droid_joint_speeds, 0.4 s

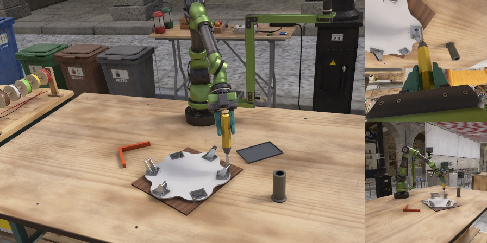R joints -16 10 18 116 -28 22 20, 411 243 185, 54 26 -80, -43 90 1, 34. Camera 1436 589 783, -80 -39 -45, -39 92 -10

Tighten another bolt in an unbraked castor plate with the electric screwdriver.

[-0.01, 0.01, -0.01, 0.00, -0.01, -0.01, 0.02, 1.00]
